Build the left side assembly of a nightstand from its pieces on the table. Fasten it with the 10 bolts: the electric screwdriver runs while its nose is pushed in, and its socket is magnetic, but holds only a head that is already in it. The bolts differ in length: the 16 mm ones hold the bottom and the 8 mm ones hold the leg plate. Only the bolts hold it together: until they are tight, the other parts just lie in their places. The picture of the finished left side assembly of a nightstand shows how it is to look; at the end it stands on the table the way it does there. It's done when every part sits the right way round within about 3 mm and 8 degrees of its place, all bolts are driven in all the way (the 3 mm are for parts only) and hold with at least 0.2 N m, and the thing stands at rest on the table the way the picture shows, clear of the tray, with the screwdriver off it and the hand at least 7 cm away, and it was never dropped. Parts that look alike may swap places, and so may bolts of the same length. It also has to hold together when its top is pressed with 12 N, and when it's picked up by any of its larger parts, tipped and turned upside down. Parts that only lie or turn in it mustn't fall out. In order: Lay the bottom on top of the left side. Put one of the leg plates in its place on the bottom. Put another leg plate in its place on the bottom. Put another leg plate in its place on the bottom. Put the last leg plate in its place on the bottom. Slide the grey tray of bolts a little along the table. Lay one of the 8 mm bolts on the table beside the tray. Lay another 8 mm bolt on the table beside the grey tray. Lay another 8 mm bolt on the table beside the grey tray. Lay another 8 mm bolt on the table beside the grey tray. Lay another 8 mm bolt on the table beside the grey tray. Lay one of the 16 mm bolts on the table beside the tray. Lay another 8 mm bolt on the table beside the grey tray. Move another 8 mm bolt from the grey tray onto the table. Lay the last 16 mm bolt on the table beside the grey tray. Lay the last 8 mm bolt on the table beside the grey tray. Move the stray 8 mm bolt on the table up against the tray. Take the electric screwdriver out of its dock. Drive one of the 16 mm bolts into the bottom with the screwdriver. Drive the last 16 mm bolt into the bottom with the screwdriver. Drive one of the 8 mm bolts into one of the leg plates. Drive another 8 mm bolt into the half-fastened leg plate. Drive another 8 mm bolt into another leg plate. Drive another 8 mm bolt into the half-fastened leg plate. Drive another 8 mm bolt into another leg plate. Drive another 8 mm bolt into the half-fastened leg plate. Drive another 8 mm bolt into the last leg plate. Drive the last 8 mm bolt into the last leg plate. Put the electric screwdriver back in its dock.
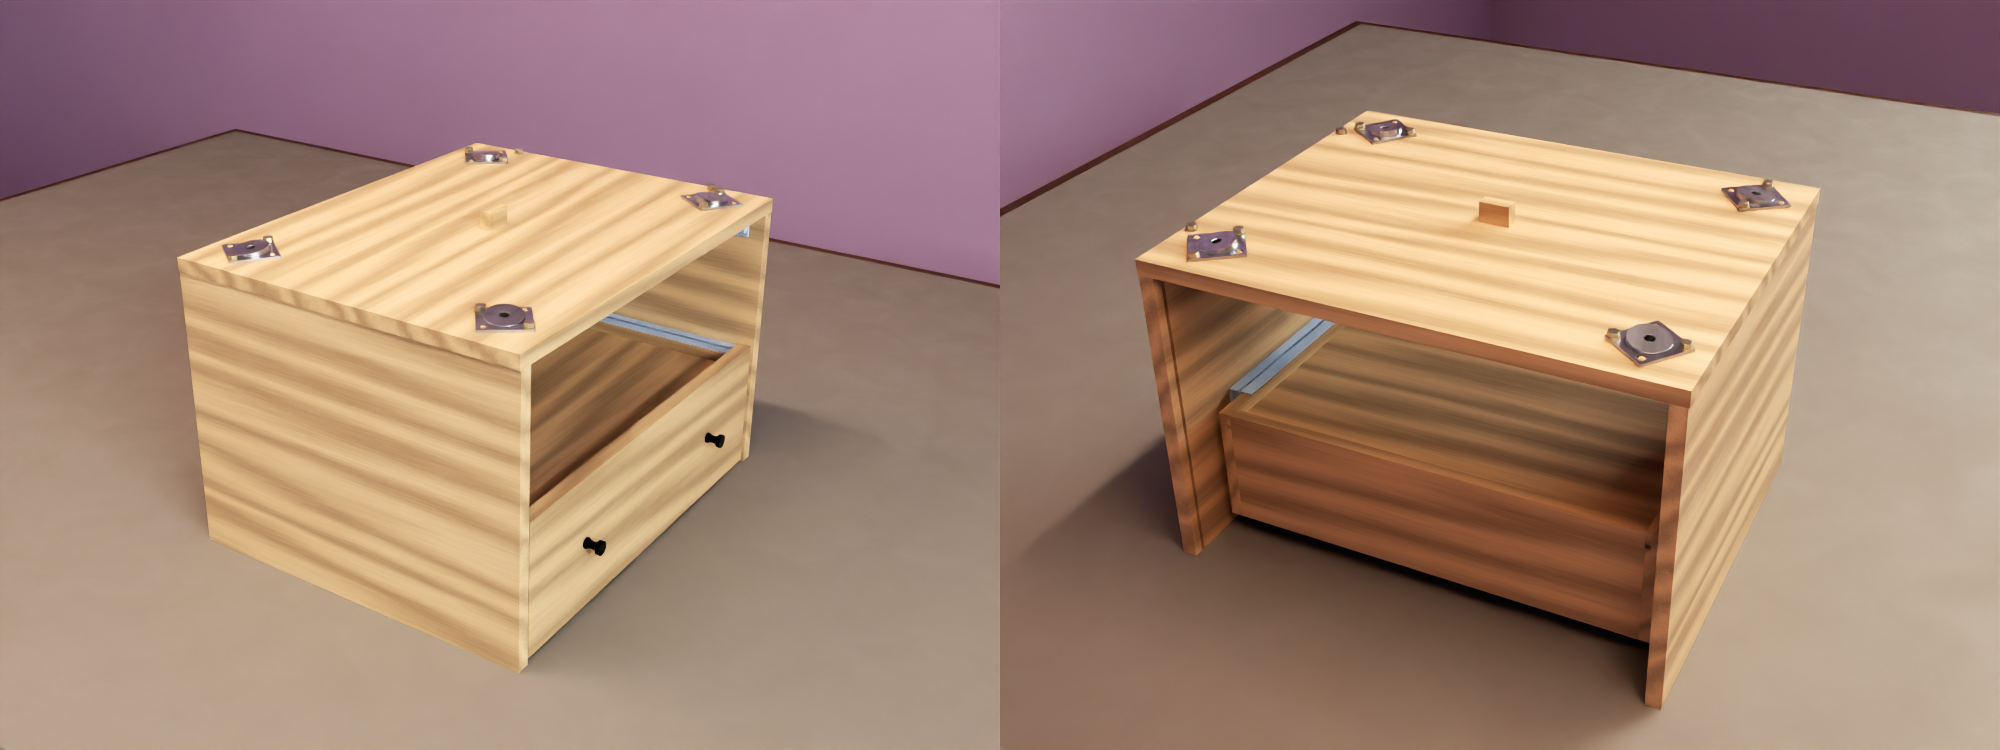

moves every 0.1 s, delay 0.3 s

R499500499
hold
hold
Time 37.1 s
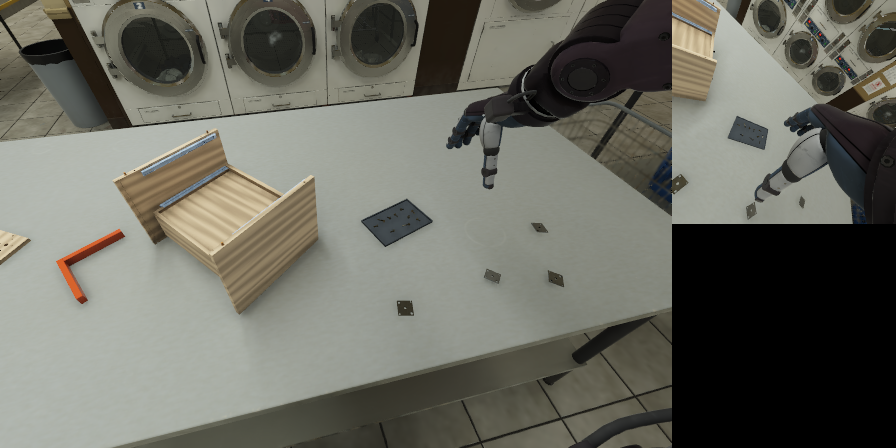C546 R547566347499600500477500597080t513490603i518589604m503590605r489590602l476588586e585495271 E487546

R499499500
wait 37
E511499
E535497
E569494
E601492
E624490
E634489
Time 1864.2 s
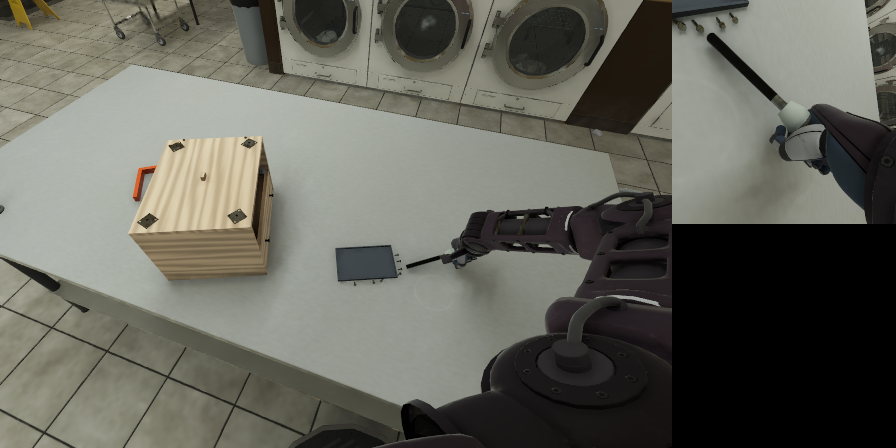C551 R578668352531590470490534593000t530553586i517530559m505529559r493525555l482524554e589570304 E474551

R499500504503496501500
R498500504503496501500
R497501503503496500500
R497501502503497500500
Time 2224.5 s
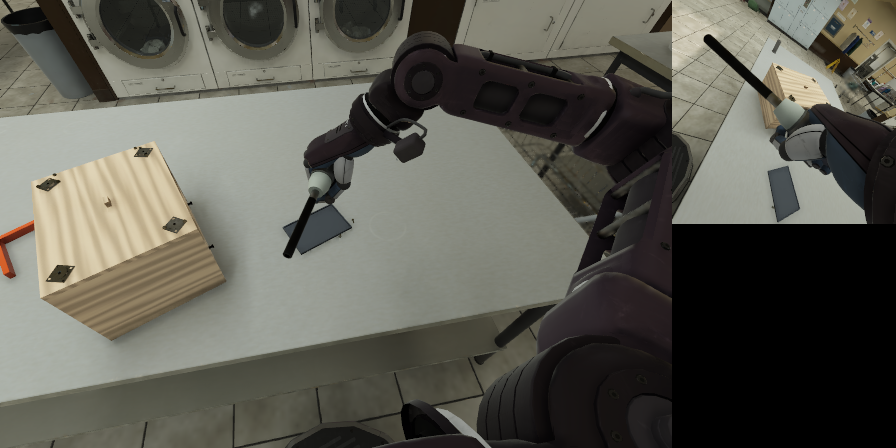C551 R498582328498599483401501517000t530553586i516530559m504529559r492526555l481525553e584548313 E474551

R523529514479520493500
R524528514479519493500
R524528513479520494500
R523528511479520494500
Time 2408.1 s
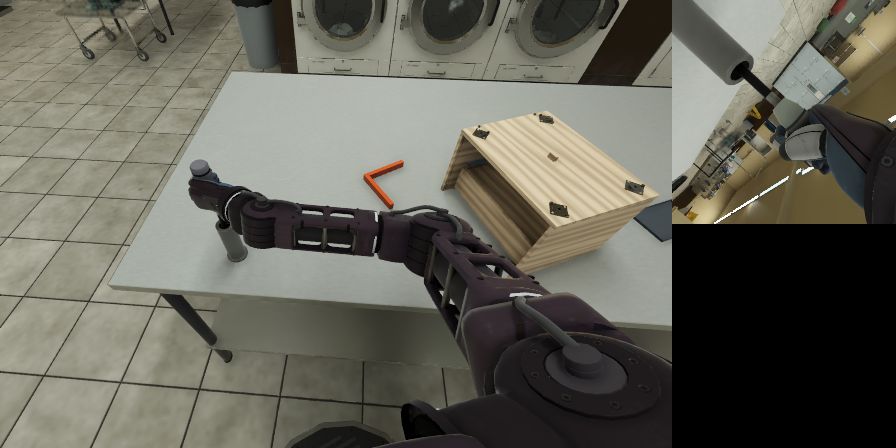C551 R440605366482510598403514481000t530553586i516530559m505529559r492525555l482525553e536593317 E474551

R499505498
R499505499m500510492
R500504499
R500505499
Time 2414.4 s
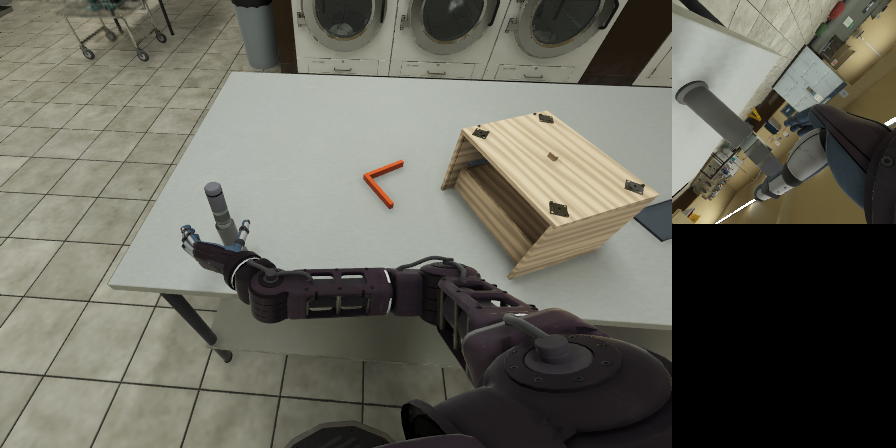C551 R445616342482511598403513481080t513490603i518589604m503590605r490590602l476587586e541607305 E474551

done
